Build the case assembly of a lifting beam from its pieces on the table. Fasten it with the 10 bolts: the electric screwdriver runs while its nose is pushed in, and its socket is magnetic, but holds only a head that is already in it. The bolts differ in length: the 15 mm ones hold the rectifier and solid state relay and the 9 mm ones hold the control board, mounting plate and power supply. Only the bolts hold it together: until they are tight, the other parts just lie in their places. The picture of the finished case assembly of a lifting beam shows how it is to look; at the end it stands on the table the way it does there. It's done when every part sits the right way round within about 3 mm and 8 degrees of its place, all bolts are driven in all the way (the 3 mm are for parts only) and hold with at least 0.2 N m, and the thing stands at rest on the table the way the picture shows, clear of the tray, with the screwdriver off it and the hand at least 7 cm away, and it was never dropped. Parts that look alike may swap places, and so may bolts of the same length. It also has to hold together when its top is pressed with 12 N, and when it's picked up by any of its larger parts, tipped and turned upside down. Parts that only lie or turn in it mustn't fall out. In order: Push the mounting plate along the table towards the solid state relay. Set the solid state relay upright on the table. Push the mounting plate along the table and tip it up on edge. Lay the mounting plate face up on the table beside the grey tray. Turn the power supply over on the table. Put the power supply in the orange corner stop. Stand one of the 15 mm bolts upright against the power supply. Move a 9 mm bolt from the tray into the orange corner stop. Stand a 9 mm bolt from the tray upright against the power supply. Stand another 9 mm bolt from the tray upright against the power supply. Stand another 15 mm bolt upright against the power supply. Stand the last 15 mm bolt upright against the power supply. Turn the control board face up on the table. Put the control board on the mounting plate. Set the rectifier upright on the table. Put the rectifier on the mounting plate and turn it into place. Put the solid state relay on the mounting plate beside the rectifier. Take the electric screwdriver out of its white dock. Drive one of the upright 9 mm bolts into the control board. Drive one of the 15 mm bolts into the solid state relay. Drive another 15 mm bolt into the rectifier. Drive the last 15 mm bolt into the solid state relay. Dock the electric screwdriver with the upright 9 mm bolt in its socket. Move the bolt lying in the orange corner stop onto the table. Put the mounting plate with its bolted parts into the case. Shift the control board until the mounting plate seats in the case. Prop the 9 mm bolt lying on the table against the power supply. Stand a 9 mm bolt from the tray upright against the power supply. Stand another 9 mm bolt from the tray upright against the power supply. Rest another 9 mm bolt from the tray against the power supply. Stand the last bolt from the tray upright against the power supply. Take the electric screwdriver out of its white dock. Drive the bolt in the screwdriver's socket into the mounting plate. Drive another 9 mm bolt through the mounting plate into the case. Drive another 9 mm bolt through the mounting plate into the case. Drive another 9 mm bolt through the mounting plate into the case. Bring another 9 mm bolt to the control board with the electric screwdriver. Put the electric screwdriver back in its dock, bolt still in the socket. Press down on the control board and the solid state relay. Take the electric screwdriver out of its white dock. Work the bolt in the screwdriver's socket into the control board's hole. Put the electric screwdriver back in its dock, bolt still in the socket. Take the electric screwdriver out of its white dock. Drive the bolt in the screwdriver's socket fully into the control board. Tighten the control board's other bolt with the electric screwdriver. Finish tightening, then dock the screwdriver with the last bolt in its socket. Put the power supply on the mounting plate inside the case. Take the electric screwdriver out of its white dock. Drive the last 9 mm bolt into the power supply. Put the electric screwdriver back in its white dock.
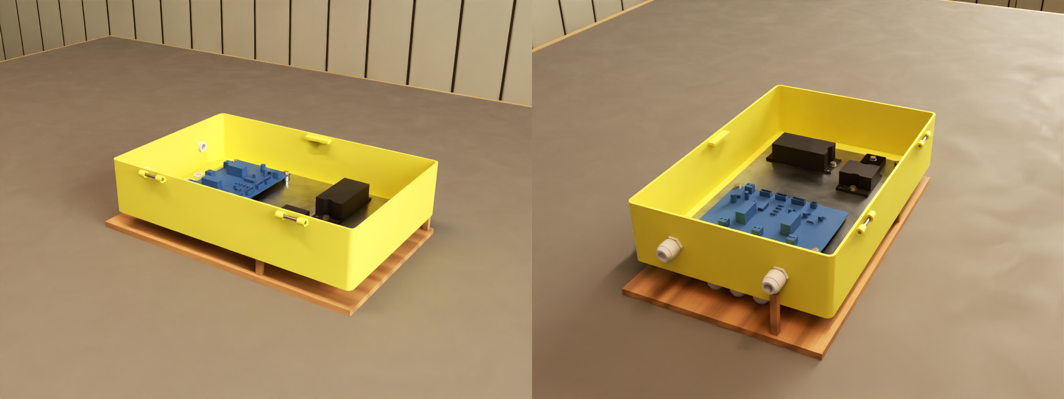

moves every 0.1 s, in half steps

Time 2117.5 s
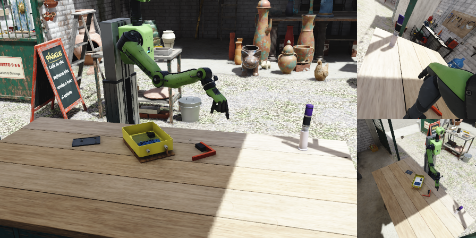C521 R549665691500600498562499421071t515488623i515605624m506543574r490540566e473632750

R499502503
hold
hold
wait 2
R498500501500502500500t500509501i500496501
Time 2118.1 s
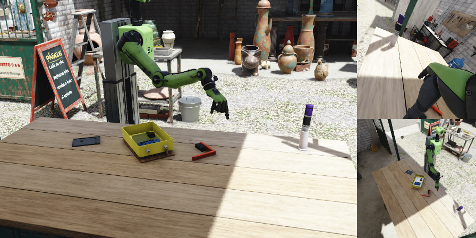C521 R549665691500600499562499421071t515488623i515605624m506543574r490540566e473632750

R485502501502508499500t500515501i500488501
R468506502501514497500t500515498i500488501
R449508504502520495500t500512493i500491499
R435514507502526495500t501512485i500490489
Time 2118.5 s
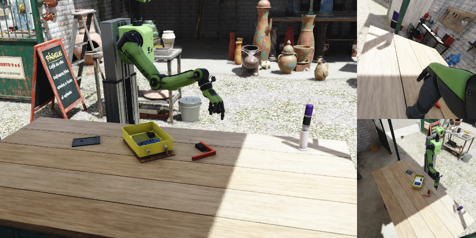C521 R543666692502600499555498416046t515506622i515591625m506543574r490540566e468637750

R422520513504530494500t501510485i500488483
R414528519504532494500t501511489i501490484
R411534527501532493500t501512496i501491492
R413542530501528493500t501511499i501490498
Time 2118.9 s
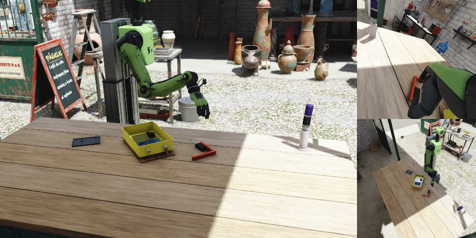C521 R526671695507600500535498406025t516520607i516576608m506543574r490540566e452649750

R421552533501524493500t501510500i501488500
R432558534503520492500i502488500
R444560531504516494500i501495500
R458560524504510494500t500504500i500495500
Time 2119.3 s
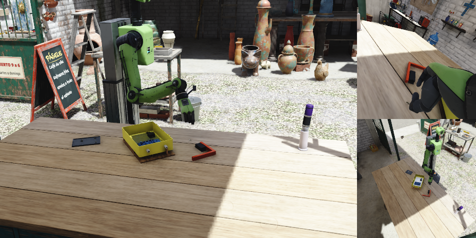C521 R511682701513599500520497402008t517530607i518563608m506543574r490540566e434657753

R475556516503506496500t500498499i500497499
R485550510504504498500t500503496i502489495m500500498r500500498
R492540506504502498500t502512492i504483490m500500497r500500497
R495530504t502518491i504482489m500500497r500500497
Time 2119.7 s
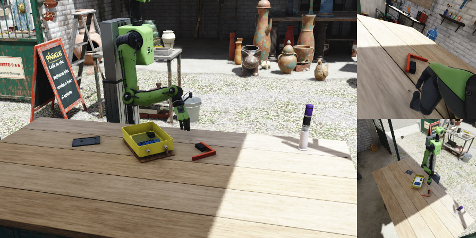C521 R507693704515599502517499401000t518535603i520552603m506543572r490540564e428660756

R499522503t502513495i502492496m500500497r500500497
R498518501t499496504i498510506m500500502r500500503
hold
R501502502500500500500t499494503
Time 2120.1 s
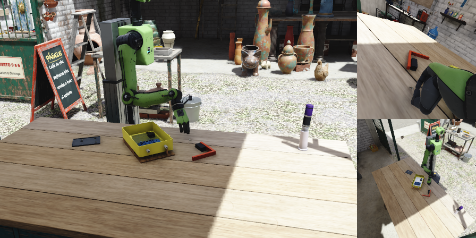C521 R507696704515599502517500401000t518537605i519557607m506543572r490540565e427661757

R501500502m500501502
Rt500499501
hold
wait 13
R503512496500498500500
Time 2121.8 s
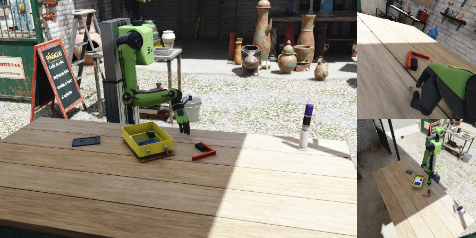C521 R507696704516599502517500401003t518534606i518560608m506544574r490540566e427661757

R506538490502498499500
R511548486502498499500
R511534486
R510514484
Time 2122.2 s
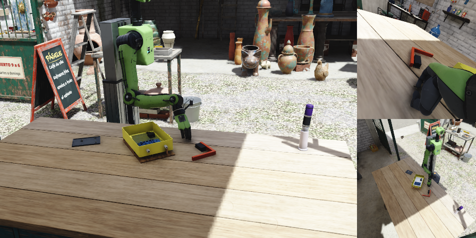C521 R509704702516599504518501402003t518534606i518560608m506544574r490540566e430661758

R510506484
R509508487500500500500
R506510493
R501508497
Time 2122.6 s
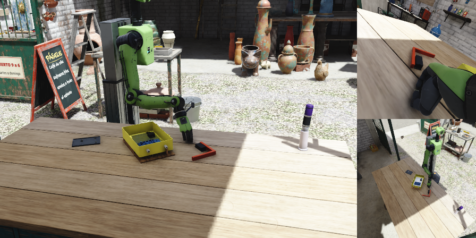C521 R511706699516599504519501402003t518534606i518560608m506544574r490540566e432660757

R498506501
R498508501500500500500
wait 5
Rt500501500i500499500
Rt500504499i500497499m500500499r500500499
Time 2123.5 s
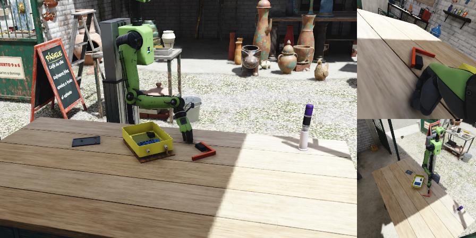C521 R511706699516599504519501402003t518534606i518560607m506544574r490540566e432660757

Rt501506498i501495498m500500497r500500497
Ri501495498
Rm500500497r500500497
R501504502t500502499i500498500m500500497r500500497
